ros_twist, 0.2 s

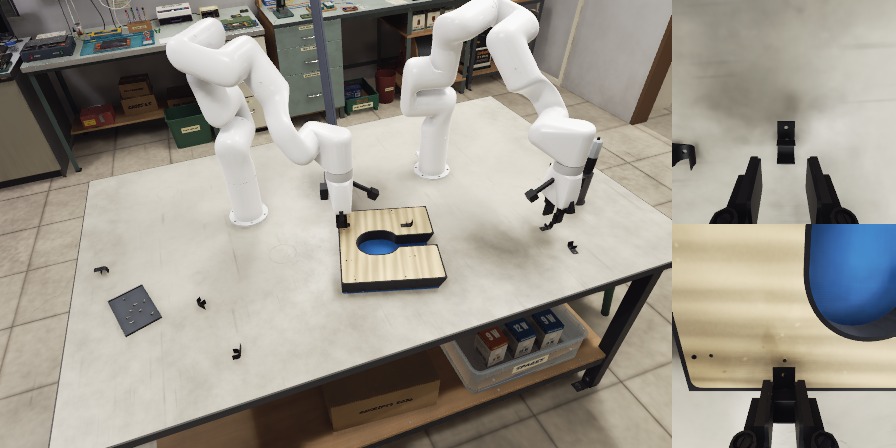R 287 -85 83, -1 -1 -100, 96 -29 0, 16. L 471 504 61, 0 0 -100, -100 6 0, 34. Camera 1276 -384 923, -74 21 -64, 32 95 -6

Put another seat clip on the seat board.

right_twist: {linear: {x: 0.001, y: 0.009, z: -0.035}, angular: {x: 0.00, y: -0.01, z: 0.02}}
right_gripper: {position: 0.009}
left_twist: {linear: {x: 0.000, y: 0.000, z: 0.000}, angular: {x: 0.00, y: 0.00, z: 0.00}}
left_gripper: {position: 0.034}
